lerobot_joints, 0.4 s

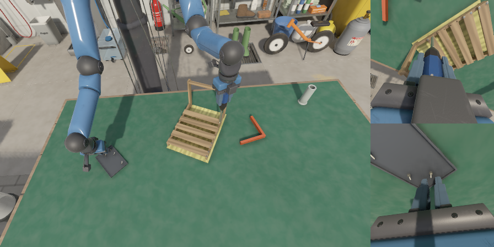R joints 34 24 53 -4 -95 167, 417 -462 32, -29 12 -95, -35 -94 -1, 14. L joints -13 36 72 0 -108 5, 619 91 229, -2 0 -100, -13 -99 0, 34. Torso joints 760. Base. Camera 994 -290 802, -52 26 -81, 53 85 -6
{"right_j1.pos": 34.2, "right_j2.pos": 24.4, "right_j3.pos": 53.1, "right_j4.pos": -4.1, "right_j5.pos": -95.4, "right_j6.pos": 166.7, "right_grip.pos": 15, "left_j1.pos": -13.0, "left_j2.pos": 35.8, "left_j3.pos": 71.9, "left_j4.pos": 0.4, "left_j5.pos": -108.3, "left_j6.pos": 5.3, "left_grip.pos": 36, "t1.pos": 759.6, "forward.pos": 0.0, "left.pos": 0.0, "turn_left.pos": 0.0}

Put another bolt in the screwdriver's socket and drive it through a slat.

{"right_j1.pos": 33.8, "right_j2.pos": 26.4, "right_j3.pos": 47.1, "right_j4.pos": -4.7, "right_j5.pos": -93.1, "right_j6.pos": 167.5, "right_grip.pos": 12, "left_j1.pos": -13.0, "left_j2.pos": 35.6, "left_j3.pos": 71.0, "left_j4.pos": 0.4, "left_j5.pos": -107.1, "left_j6.pos": 5.3, "left_grip.pos": 25, "t1.pos": 759.7, "forward.pos": 0.0, "left.pos": 0.0, "turn_left.pos": 0.0}
